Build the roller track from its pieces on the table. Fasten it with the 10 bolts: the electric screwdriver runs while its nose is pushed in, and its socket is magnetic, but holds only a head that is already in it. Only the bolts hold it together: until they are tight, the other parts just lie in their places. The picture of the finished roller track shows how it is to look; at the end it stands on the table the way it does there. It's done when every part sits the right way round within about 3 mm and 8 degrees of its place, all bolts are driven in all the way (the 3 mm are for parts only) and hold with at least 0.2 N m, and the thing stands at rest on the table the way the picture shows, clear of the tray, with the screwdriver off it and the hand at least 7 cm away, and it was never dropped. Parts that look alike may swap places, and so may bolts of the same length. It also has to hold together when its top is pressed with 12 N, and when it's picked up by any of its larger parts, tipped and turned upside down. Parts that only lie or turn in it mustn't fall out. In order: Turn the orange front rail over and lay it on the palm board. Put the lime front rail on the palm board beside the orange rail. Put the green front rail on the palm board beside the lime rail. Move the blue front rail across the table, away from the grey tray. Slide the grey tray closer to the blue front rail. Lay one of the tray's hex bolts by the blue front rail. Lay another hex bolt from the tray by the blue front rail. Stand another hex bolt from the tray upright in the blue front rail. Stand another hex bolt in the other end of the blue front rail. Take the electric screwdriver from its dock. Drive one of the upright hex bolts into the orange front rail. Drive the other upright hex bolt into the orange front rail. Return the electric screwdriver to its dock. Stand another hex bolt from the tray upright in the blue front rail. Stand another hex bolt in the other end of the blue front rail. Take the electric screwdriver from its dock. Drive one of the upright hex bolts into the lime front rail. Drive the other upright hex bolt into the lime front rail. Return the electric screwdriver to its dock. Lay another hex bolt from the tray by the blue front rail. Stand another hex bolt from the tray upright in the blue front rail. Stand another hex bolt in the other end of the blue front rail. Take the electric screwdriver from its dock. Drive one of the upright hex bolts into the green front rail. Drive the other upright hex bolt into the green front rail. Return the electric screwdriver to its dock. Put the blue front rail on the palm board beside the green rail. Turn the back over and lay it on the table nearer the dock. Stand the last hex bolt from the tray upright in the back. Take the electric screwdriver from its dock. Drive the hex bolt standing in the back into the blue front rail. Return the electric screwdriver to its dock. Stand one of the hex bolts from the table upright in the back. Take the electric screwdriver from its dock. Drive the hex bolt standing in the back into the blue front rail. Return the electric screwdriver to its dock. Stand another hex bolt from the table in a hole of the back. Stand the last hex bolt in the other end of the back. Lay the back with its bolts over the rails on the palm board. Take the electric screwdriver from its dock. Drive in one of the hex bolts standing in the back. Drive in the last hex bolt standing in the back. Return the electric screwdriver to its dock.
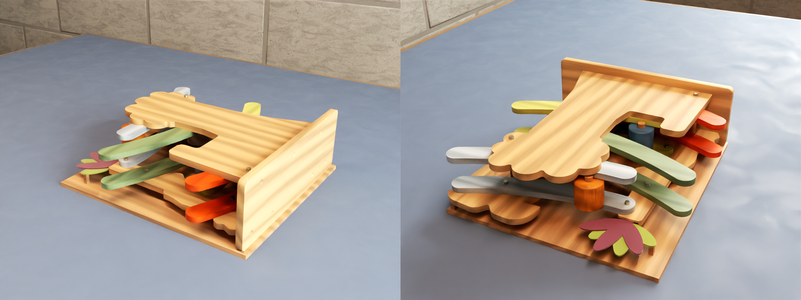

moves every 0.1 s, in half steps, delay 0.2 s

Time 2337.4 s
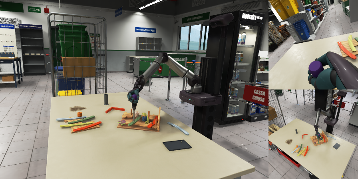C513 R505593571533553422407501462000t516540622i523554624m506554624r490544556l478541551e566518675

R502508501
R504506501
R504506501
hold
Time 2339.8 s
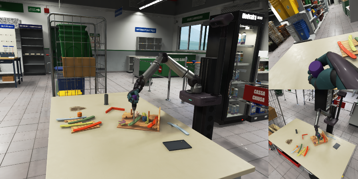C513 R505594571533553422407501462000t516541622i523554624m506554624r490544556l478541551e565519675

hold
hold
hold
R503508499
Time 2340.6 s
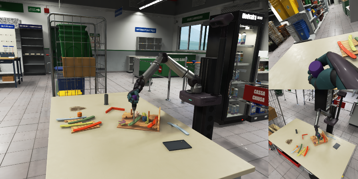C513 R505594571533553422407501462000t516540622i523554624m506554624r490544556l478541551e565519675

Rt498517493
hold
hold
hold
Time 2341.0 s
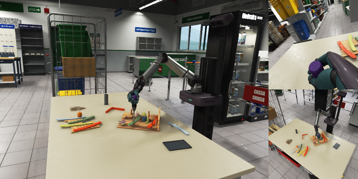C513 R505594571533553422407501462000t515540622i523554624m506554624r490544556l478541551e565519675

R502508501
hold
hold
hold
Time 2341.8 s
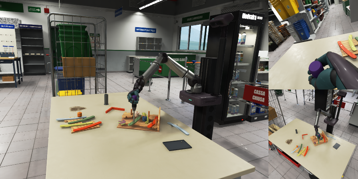C513 R505594571533553422408502462000t515540622i523554624m506554624r490544556l478542551e565520675

hold
Rt499516494
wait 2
Re471584584
hold
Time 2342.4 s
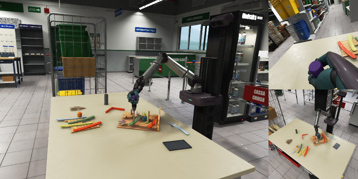C513 R505594571533553422407501462000t515540622i523553623m506554624r490544556l478541551e565520675

Rt498513496i500495499m500495498
R498500503t498511497i500497500m500496498
R503498499t498509497i500497499
R504498501i499496499m499497498
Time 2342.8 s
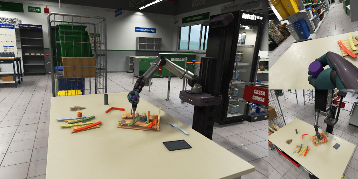C513 R505595571533553422408502462000t515539623i524554624m506554624r490544556l478541551e562529685

R502498501t498509497i499496499
R502496501t498508497i499497499
R502494501m500497499
R502492501t498507498
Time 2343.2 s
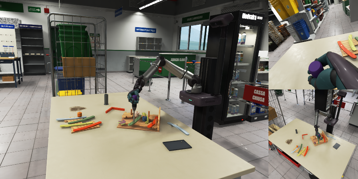C513 R506594571533552422407502462001t515539623i524555625m506555624r490544556l478541551e562529685

R502490501
R501488498m500497498
hold
R503492499
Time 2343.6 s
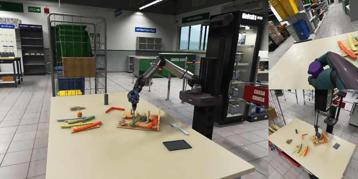C513 R505593571533552421407502462002t514538623i524555624m506555625r490544556l478542551e562528685

hold
Ri499498499
hold
hold
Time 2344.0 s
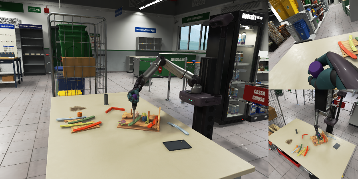C513 R506592571533552421407502462002t514538623i523554624m506555624r490544556l478542551e563528685

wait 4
Rt500507497
hold
Rt499507498
hold
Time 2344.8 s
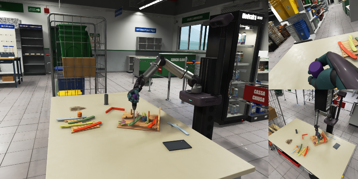C513 R506592571533552421407502462001t515539623i523555624m506555624r490544556l478542551e563528685

hold
hold
hold
hold
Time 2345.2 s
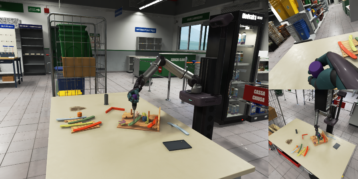C513 R506592571533552421407502462002t515538623i523555624m506555624r490544556l478542551e563528685

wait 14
Rt499508498
hold
hold
hold
R501496503i500497500
R498492506
R496486514500502500500
R483478530502508501500t500508497
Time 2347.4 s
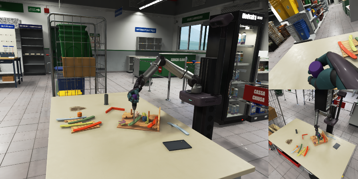C513 R506592571533552421407502462002t515538624i523556625m506555624r490544556l478542551e563527685

R472472546503514499500
R453468567504522501500
R441468586506528499500
R430474595506532502500
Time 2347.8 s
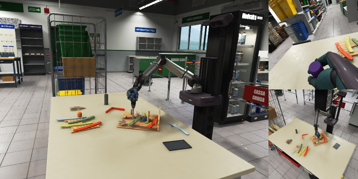C513 R502589576529553420406503467002t515538623i524556625m506555624r490544556l478542551e566523687

R425480599504534501500
R424486601504534501500
R423486603504532501500
R423488603503532502500
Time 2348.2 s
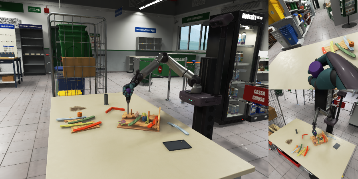C513 R489585592514555418401503485002t515539623i524556625m506555624r490544556l478542551e571518691

R423490603502530501500
R426490602502530501500
R430490603502530501500
R436486604501530503500i499496498
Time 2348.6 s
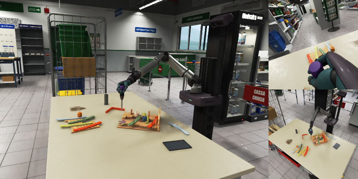C513 R475584609498556417400503504002t515539623i524556625m506555624r490544556l478542551e572517693

R440484606499530502500
R441484605499530502500
R439484604499530502500t500507498
R441482605499528502500i500498500
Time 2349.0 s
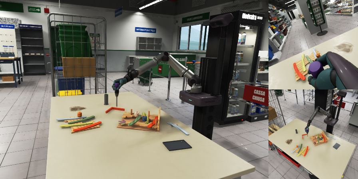C513 R464582625485556418402502520001t515539623i523555624m506555624r490544556l478542551e573517695

R444478607499528502500
R449474610499528502500
R451470611499528502500
R451468614499526502500
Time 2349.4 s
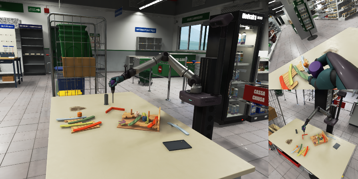C513 R452579646470555422407502538002t515538623i524556625m506555624r490544556l478542551e573517695

R453466615499526502500
R456468615499526502500
R459470614499526502500
R461474613499526502500
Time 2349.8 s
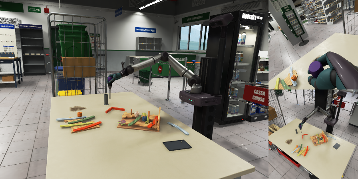C513 R443574666457554427414502552002t515538623i524556625m506555624r490544556l478542551e572518693

R464476613499526502500
R467482608499526502500
R470488597499524502500t501507498
R473498581500520500500i499496499
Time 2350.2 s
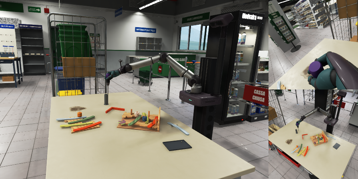C513 R436571684448553433422502563002t515538623i524556625m506555624r490544556l478542551e570520692

R479502561500516500500
R486506539
R493504524502506501500
R498502513502504501500
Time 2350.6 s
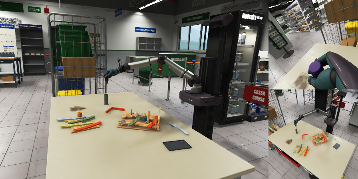C513 R430570700439552440431503572002t515538623i524555625m506555624r490544556l478541551e565526691

Rm499497499
R503498499
hold
Ri499496498m500498498
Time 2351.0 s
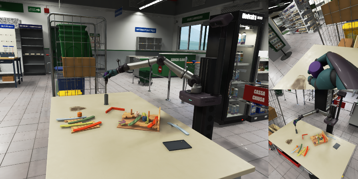C513 R429571703438552442432502574002t515538623i524555625m506555624r490544556l478541551e565527691

hold
hold
Rm500497499
Rt500507498
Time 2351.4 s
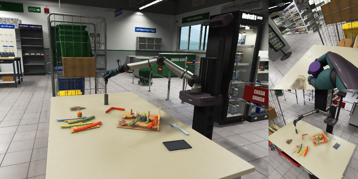C513 R429571702438552442433502574002t515538623i523554624m506556624r490544556l478541551e565527691

Ri500498500
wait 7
R503502499501500498500
R503508499
R501520498502500497500
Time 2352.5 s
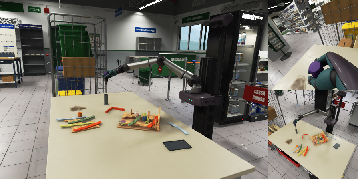C513 R429571702438552442433502574002t515538623i524555625m506555625r490544556l478541551e565527691

R501528498
R502538501
R502544501
R502554501
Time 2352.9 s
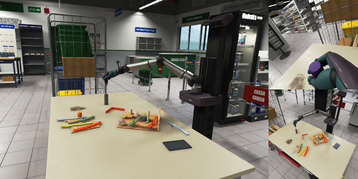C513 R429576702439554442433503574002t515538623i524555625m506555625r490544556l478541551e564529691

R501562498i499496498
R502568497
R504568498
R506560499i499498500
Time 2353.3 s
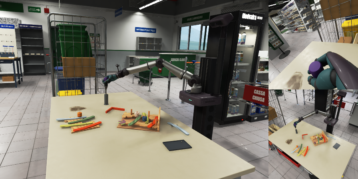C513 R428585703439554442433503574002t515538623i524554624m506555625r490544556l478541551e563533693

R506548502m500497498
R503536502
R503524502i499496499
R503516502
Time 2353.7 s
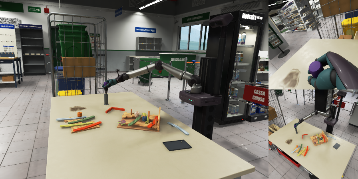C513 R428597702439554442433503574002t515538623i523555625m506555624r490544556l478541551e562540698

R504508501
hold
hold
hold
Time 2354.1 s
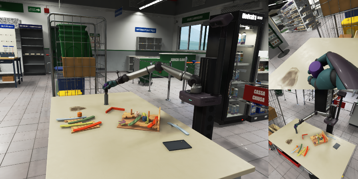C513 R428600703439554442433503574002t515538623i523555625m506555624r490544556l478541551e561542699

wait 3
R503498499m499498499
Rt500503499i500498499m500499499
Rt500499500i500501500m500501500
Rt500497500i500503500m500503500
Rt500496500i500505500m500505500
Rt500486500i500513500m500514500r500499502l500499502
Rt500473500i500523500m500523500r500498506l501498505
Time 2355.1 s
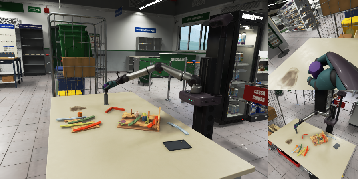C513 R428600703439554442433503574008t515535624i523558625m506558624r490543556l478541551e561542699

Rt500472501i500528501m500526501r500499504l500499504
Ri500520500m500519500r500498506
Rm500510500r500499505l500500502
Rr500498504
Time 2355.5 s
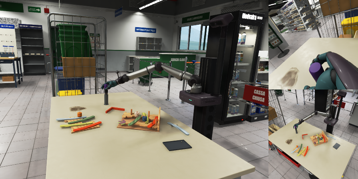C513 R428600703439554442433503574064t515507625i524587626m506586625r490541561l478540555e561542699

Rr500500504
Rr500500503l500500502
Rr500500503
hold
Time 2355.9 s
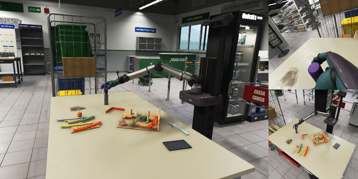C513 R428600703439554442433503574070t515504625i524589625m506589625r490540566l478540557e561542699

R508496503l501500501
R513492509l501499501
R526486519r500500499
R539480528
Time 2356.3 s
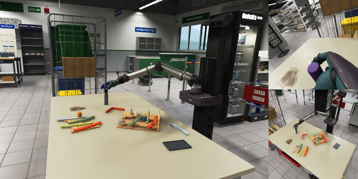C513 R429600703439554442433503574070t515504625i524589625m506589625r490540568l479539559e562541700

R548478536r500500498
R550478540
R542480535
R530484527
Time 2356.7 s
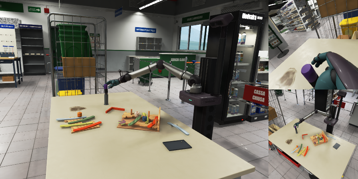C513 R436596709438554442433503574070t515504625i524589625m506589625r490540566l479539559e568536707

R519490515
hold
hold
hold
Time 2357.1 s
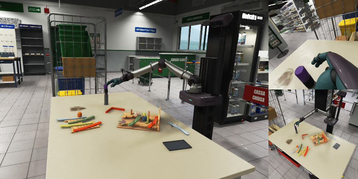C513 R440595713439554442433503574070t515504625i524589625m506589625r490540566l479539559e572534710

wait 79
Rt500497500i499504501m499490498
Rt500492500i496510500m499470486
Rt500487499i494513499m499460467
Rt500487498i494511498m501467456
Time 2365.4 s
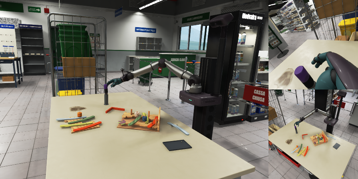C513 R440595713439554442433503574069t515501625i522594626m506576621r490540566l479539559e572534710

Ri495507498m501484466
hold
Rm500499494
Rt500499500
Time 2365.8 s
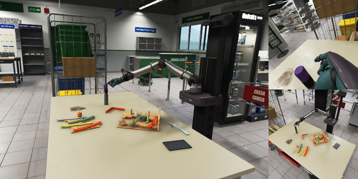C513 R440595713439554442433503574071t515489623i515606624m506544577r490540566l479539559e572534710

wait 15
R503496499t500507502i500494502
R508492496t500516501i500482498
R514486490t500516499
R529474478506496499500t500512496i500487492
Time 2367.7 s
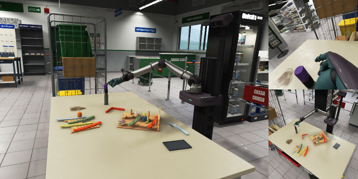C513 R440595713439554442433503574067t515491624i515603624m506543575r490540566l479539559e572534710

R546462463509494497500t500509491i501488485
R567456446513488494500t501511485i501489487
R584454433517486492500t501510486i501496492
R595462428521482490500t500505492i500498498
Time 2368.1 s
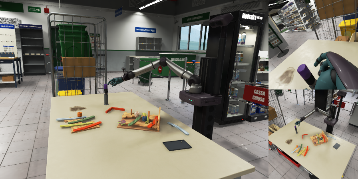C513 R445591709440556443431501573037t515509618i516579613m506543575r490540566l479539559e577525710

R598470423522480488500t500503497i500498499
R600480420522480488500t500502499i500501500
R604486415522480488500t500506499i500498499m500500498r500501499l500500499
R605494416521480490500t501508498i501495498m500500497r500500497l500500498
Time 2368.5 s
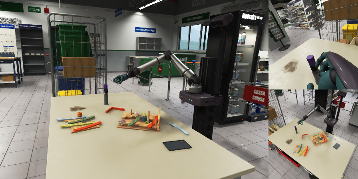C513 R461585696450566444424497565027t516517607i516575608m506543575r490540566l479539559e588510706

R605500416521480490500t501509498i501492498m500500497r500500497l501500497
R604506415521480490500t500497500i500500501m500500501r500500501l500500501
R603508412521480490500
R601508408519480489500l500500502
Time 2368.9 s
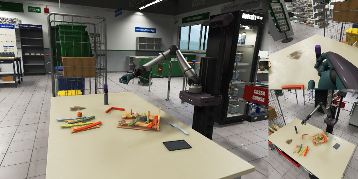C513 R478584682460576448417494556016t517526605i517570606m506543572r490540564l479539557e598499700

R599506407518480490500l500500501
R595508410518480490500
R595510410518480490500
R594514408518482490500
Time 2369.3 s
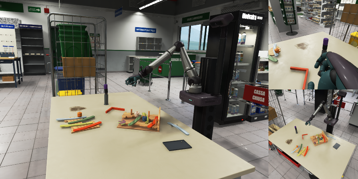C513 R496586667470583454411493545025t516519606i516574608m506543574r490540566l479539559e606491689

R592514407519482493500
R593516406519480493500
R595518407517480492500
R593520406516480494500e544482429
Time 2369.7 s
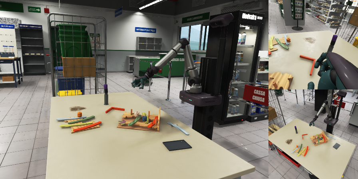C513 R512589651479589461406493535025t516519606i516574608m506543574r490540566l479539560e613485675

R591522405516482494500e541488441
R590526406516480494500
R589528408516480494500
R588532407516480494500
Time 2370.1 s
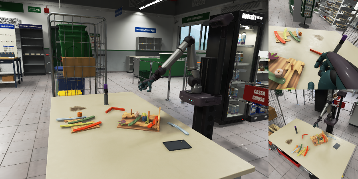C513 R528592634486594468403493523025t516519606i516574608m506543574r490540566l479539560e620482664

R585534407515480495500
R586538406515480495500
R587542404514480497500t500501500
R588544402514478497500t500502500i500497499r500500499
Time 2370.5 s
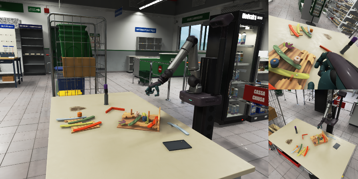C513 R543598618492597476401495511025t516519606i516574608m506543574r490540566l479539560e622482660

R585540400514478497500t500501500i500500499r500500499
R583540404512478496500r500500501
R579542409511478498500i500501500r500500501
R577548412511478498500
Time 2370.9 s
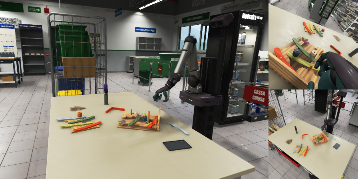C513 R557606601497599484400496498023t516520606i517573607m506543574r490540566l479539560e615484653

R576552414512478500500
R577558412512478500500
R575564411512476500500
R573570414509476501500
